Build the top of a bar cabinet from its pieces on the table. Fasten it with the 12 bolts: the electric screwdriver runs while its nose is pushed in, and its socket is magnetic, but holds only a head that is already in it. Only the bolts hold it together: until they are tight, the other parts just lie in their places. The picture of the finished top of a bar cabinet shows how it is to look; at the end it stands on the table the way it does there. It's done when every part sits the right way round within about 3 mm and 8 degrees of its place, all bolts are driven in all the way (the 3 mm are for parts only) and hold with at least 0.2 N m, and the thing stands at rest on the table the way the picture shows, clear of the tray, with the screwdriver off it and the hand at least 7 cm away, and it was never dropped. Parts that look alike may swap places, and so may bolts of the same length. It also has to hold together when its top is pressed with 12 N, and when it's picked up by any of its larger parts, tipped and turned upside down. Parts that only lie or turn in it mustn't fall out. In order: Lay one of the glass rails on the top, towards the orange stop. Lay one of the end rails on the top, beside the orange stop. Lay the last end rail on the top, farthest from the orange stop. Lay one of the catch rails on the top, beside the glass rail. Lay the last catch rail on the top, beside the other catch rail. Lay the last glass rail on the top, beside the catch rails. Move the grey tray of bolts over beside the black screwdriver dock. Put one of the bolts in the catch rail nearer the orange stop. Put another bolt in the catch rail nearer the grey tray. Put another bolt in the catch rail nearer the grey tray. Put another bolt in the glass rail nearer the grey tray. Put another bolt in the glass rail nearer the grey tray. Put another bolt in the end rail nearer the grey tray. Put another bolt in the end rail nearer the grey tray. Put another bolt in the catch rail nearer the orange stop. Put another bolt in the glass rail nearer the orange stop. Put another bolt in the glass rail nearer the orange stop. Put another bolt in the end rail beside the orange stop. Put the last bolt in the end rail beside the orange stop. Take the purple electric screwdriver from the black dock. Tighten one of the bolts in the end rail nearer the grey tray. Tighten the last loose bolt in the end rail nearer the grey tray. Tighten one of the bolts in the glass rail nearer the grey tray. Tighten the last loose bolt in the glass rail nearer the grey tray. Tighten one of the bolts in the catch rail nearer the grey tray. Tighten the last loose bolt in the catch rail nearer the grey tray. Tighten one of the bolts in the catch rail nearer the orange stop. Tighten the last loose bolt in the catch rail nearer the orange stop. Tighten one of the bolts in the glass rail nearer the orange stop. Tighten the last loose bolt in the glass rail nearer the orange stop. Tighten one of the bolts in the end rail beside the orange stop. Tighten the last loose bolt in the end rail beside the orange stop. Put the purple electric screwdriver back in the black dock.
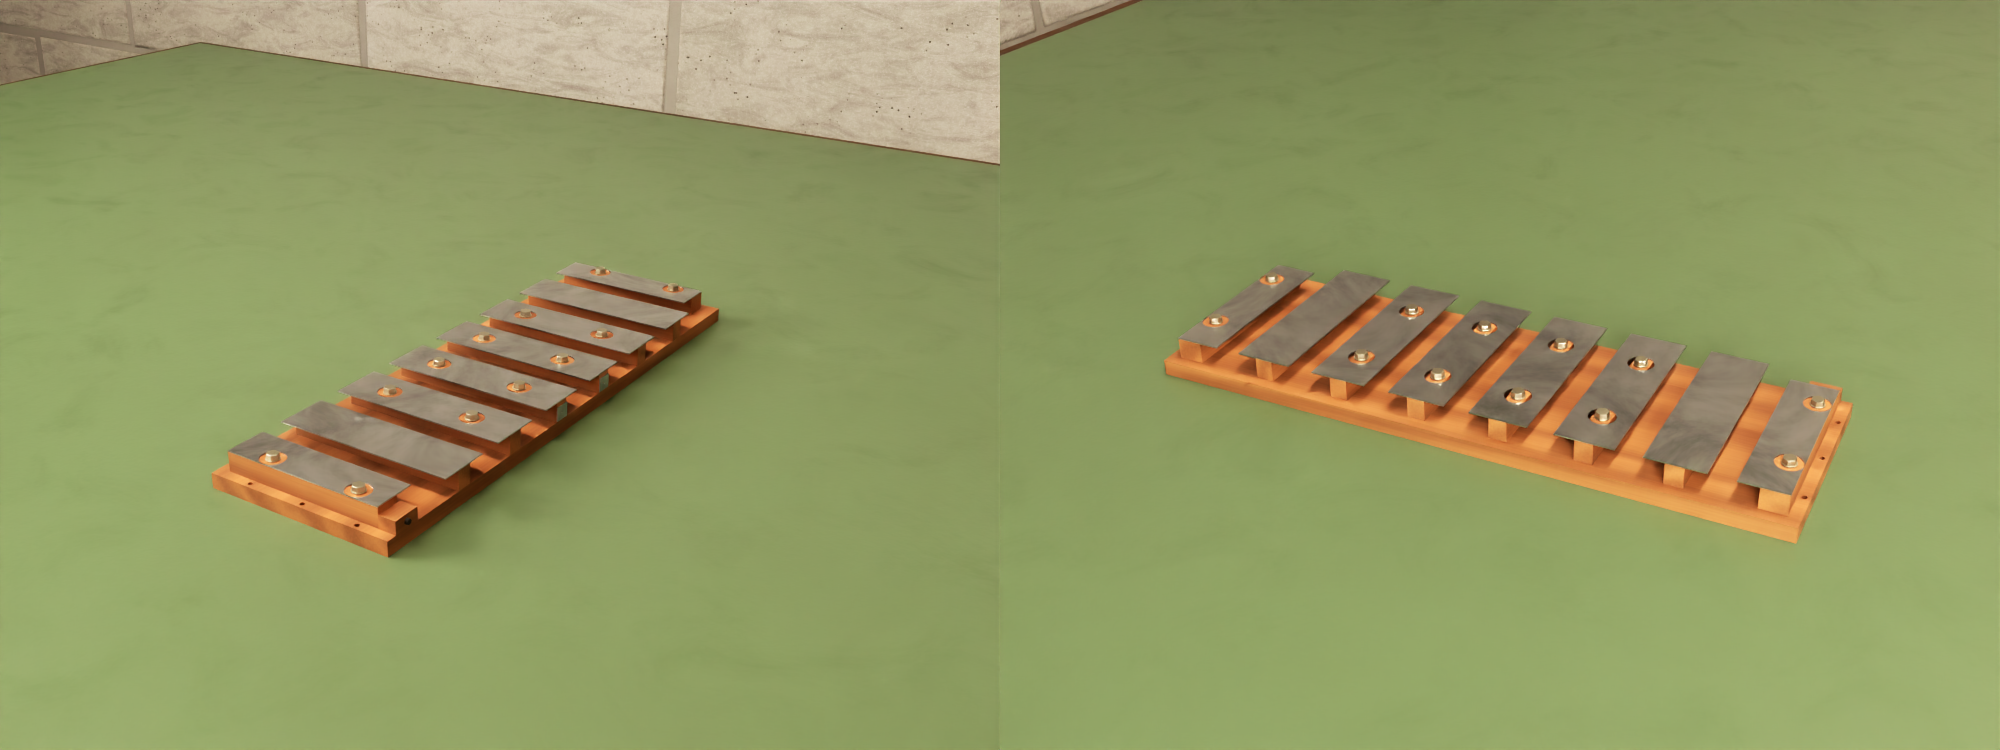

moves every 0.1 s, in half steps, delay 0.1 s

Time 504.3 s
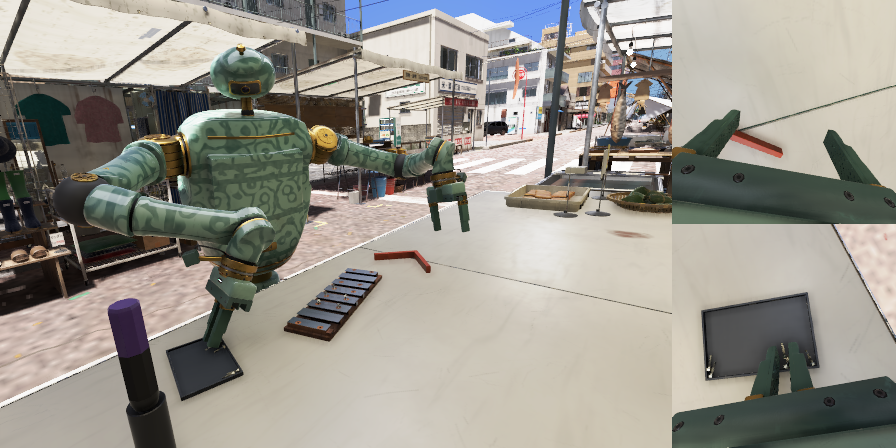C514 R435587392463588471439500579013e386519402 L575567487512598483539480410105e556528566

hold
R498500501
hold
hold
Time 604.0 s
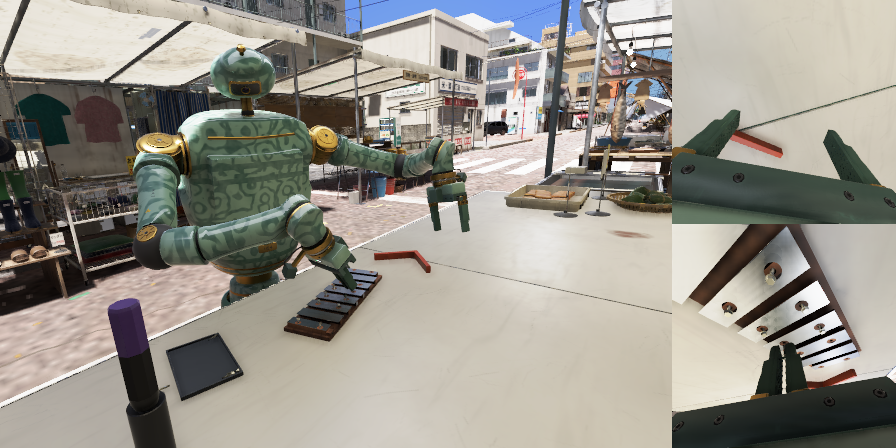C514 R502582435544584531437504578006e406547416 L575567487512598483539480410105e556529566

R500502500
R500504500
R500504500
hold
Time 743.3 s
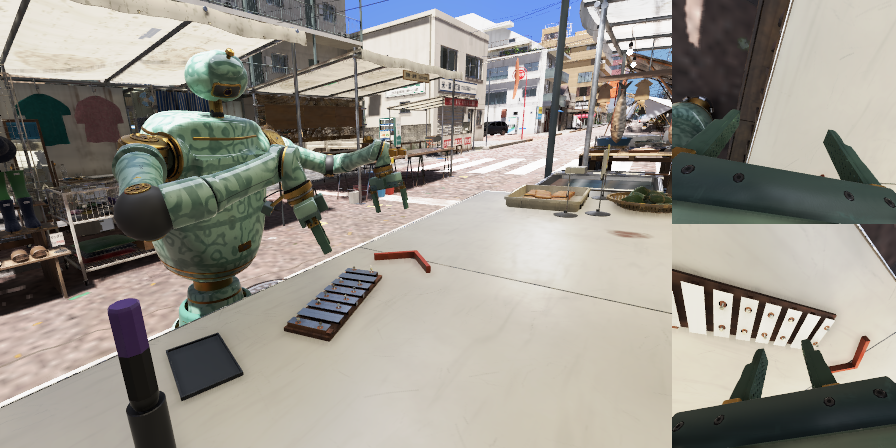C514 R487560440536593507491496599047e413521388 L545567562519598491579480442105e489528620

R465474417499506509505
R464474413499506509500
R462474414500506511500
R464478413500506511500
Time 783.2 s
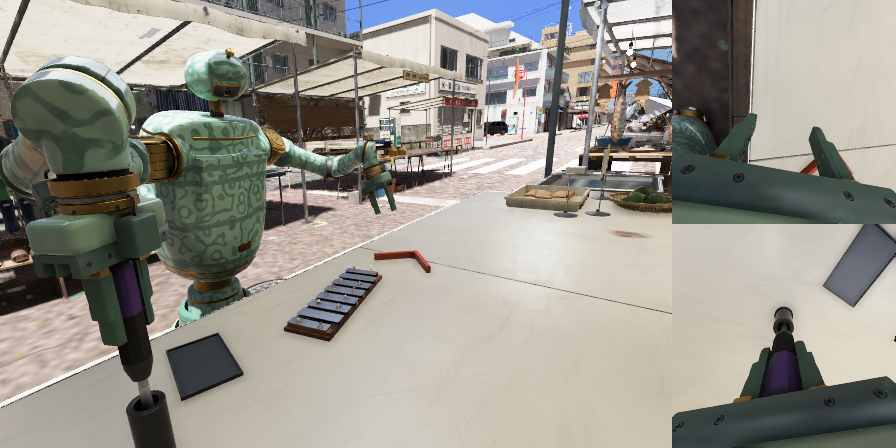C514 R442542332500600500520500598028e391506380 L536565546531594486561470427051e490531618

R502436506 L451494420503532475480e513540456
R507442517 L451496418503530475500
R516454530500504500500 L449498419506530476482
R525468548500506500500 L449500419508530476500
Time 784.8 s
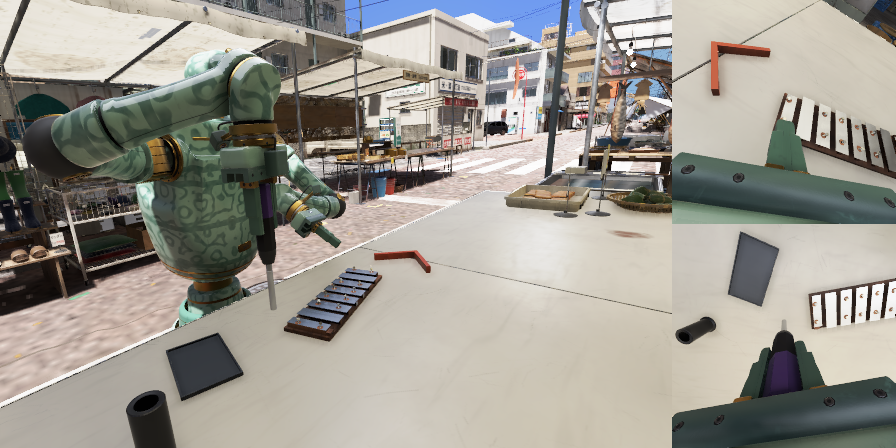C514 R470534389500600500539500592028e400497382 L494571472576555465463492407000e491558550

R534532577500506500500 L485522452509512486500
R527536564500506500500 L503524464505506491500
R519536548 L518524476503504497500
R512532530502502499500 L527524481e524468490
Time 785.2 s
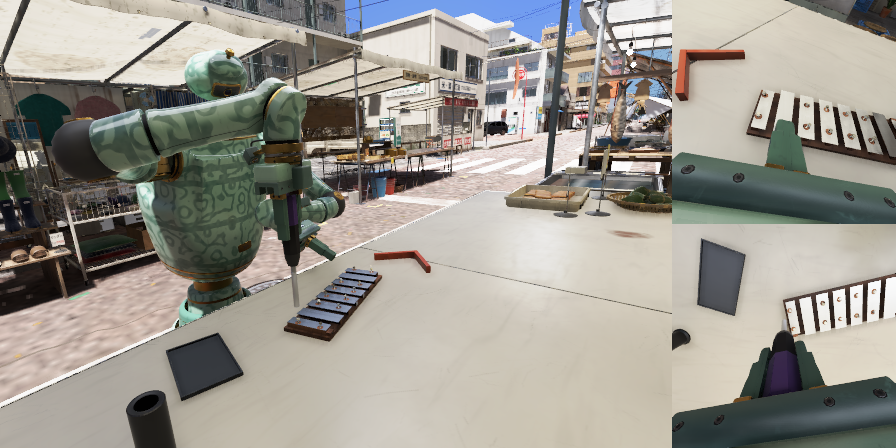C514 R476541401500600499543501590028e406498384 L493575464579550463458500409000e491555543

R506524515502502499500 L529522486
R502518506 L525520488
R500510500 L520514492
R500502500 L513508495
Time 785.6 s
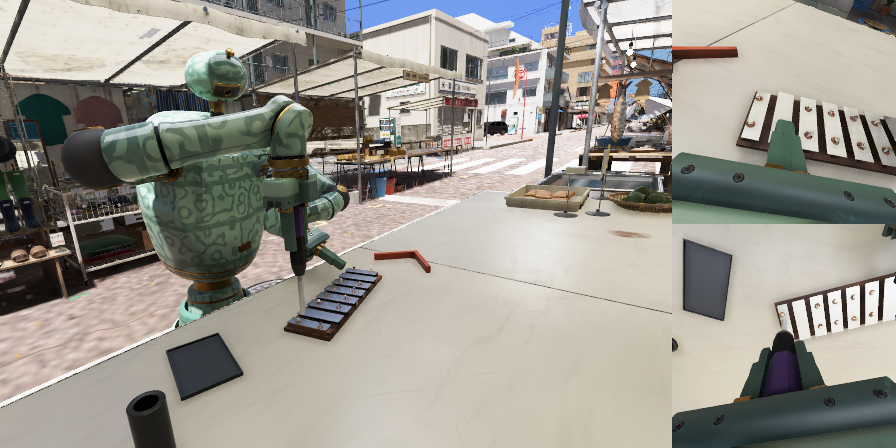C514 R477547404500600500544500590028e408501384 L499580460578550463457501410000e495549541

R500500500 L508504499
L504502499
L500500500
hold
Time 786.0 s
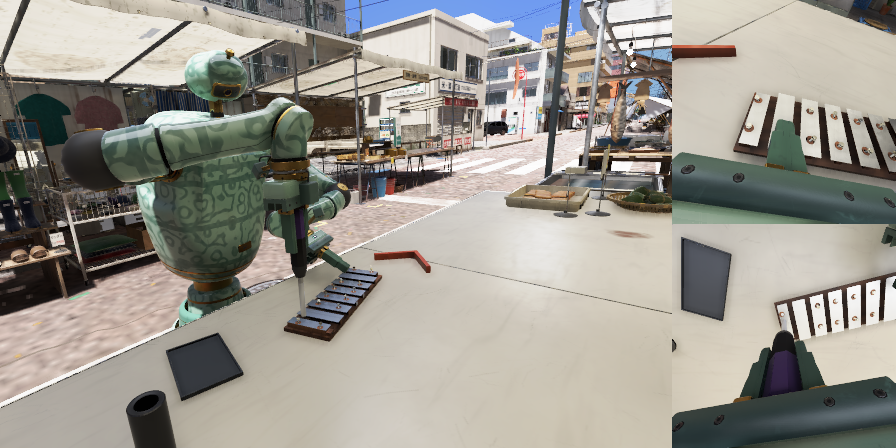C514 R477547404500600500544500590028e408501384 L501581460578550463457501410000e496548541

R498496501
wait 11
L498500501
L498506501
L499512503
L499512503
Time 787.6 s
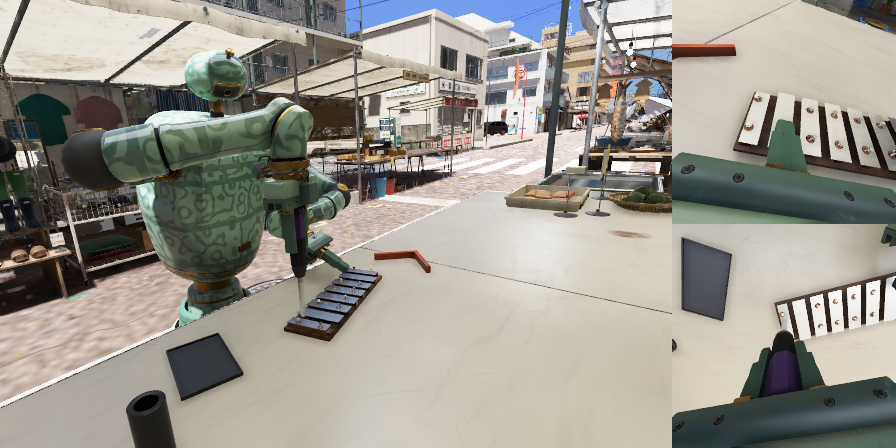C514 R477547404500600500544500590028e408501384 L500582460578550463457501410000e496549541

L499510503
L498510501498500501500
L499516503
L499520503
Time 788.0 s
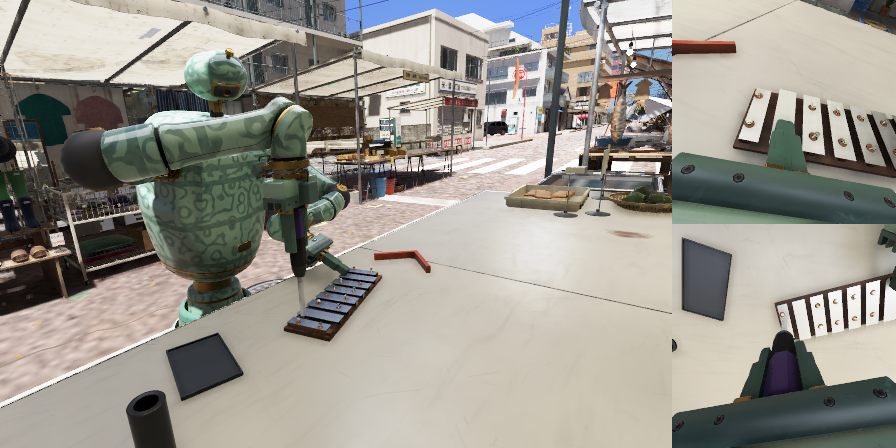C514 R477547404500600500544500590028e408501384 L500583460579549462457500410000e495549542

L499524503
hold
hold
hold
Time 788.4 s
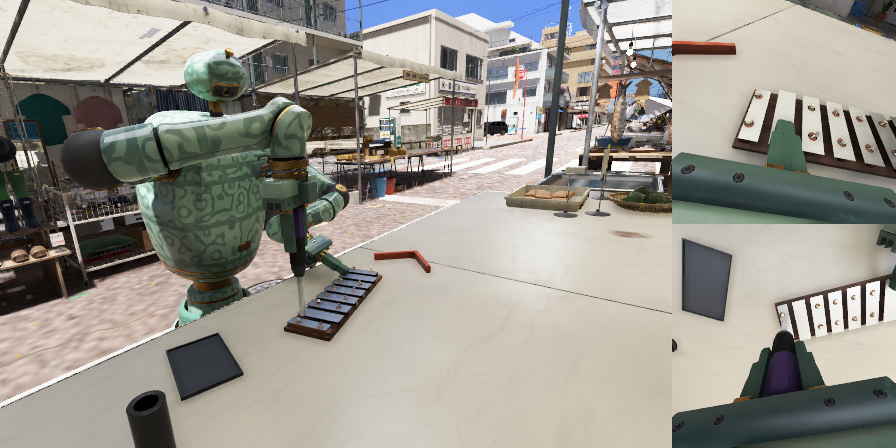C514 R477547404500600500544500590028e408501384 L500583460580547462457499410000e495549542

hold
hold
hold
hold
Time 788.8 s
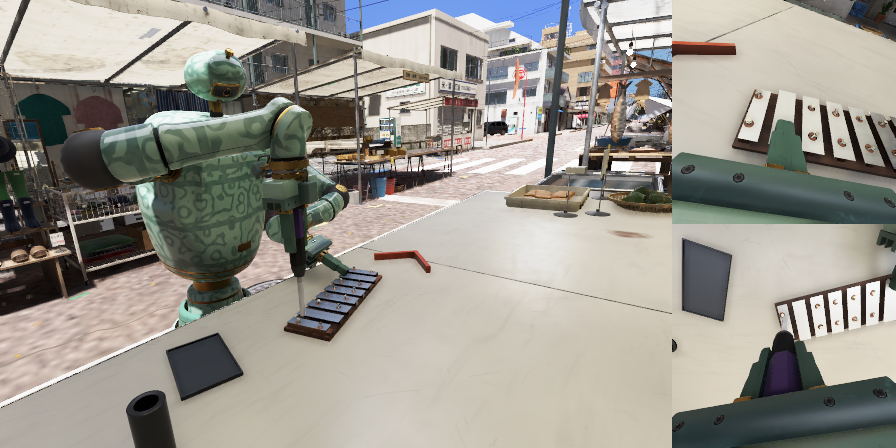C514 R477547404500600500544500590028e408501384 L500583460580547462457499410000e495549542

hold
hold
hold
hold
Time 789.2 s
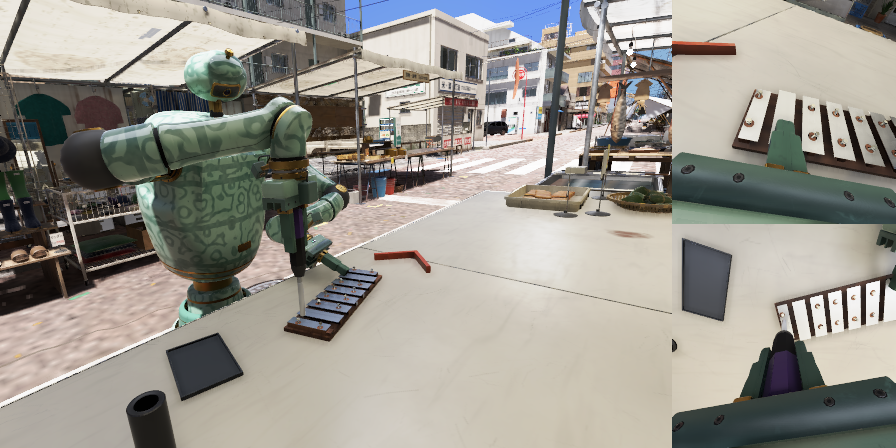C514 R477547404500600500544500590028e408501384 L500583460580547462457499410000e495549542

hold
hold
hold
hold
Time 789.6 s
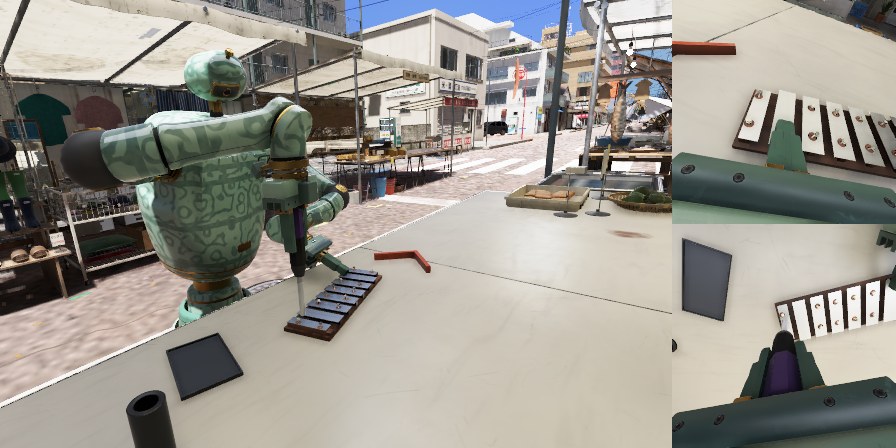C514 R477547404500600500544500590028e408501384 L500583460580547462457499410000e495549542

hold
hold
hold
hold
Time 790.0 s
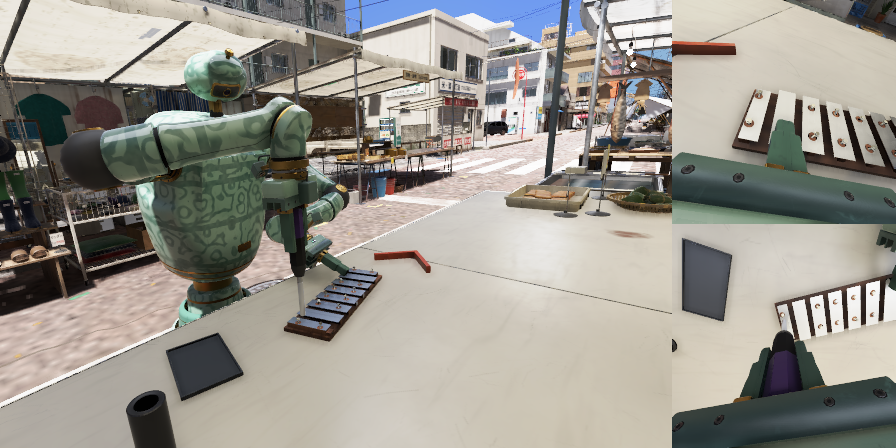C514 R477547404500600500544500590028e408501384 L500583460580547462457499410000e495549542

hold
hold
hold
R498500501
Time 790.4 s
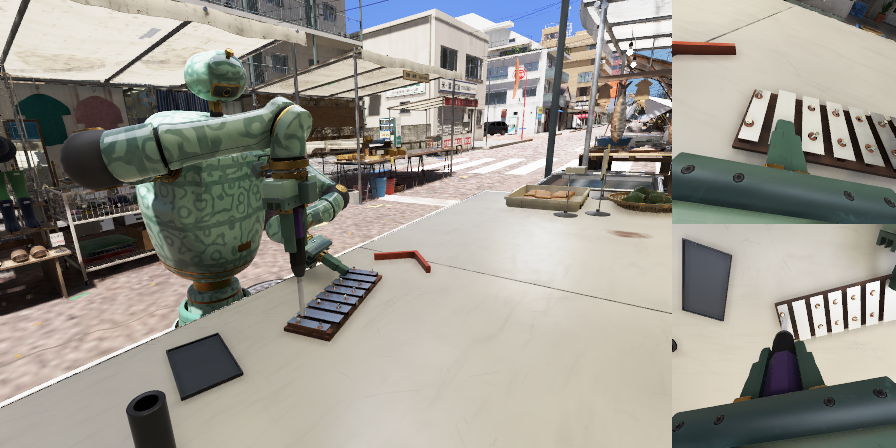C514 R477547404500600500544500590028e408501384 L500583460580547462457499410000e495549542

R496502501
R494504502
R491504506
R491502506
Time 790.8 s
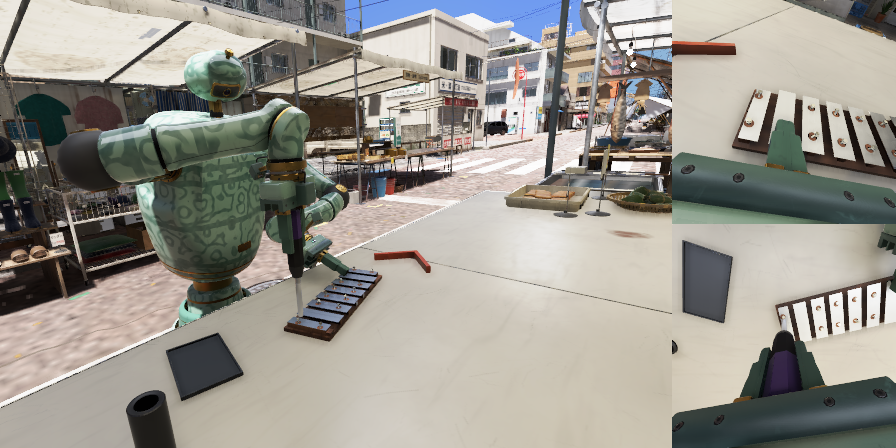C514 R475548405500600500544500590028e407502384 L500583460580547462457499410000e495549542

R495500504
hold
R500498500
R502498499498500501500
